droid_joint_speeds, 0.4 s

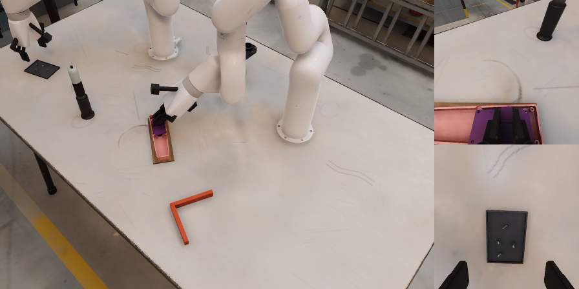R joints -17 15 -17 123 6 43 -148, 465 -601 92, 0 0 -100, 94 34 0, 89. L joints 75 23 -14 158 20 -45 8, 359 -14 58, 58 -42 -69, -59 -81 0, 15. Camera 933 750 1001, -49 -43 -76, -67 74 1

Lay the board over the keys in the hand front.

[0.00, 0.00, 0.00, 0.00, 0.00, 0.00, 0.00, 0.00, 0.01, 0.09, 0.01, -0.01, 0.01, -0.14, 0.03, 0.89]
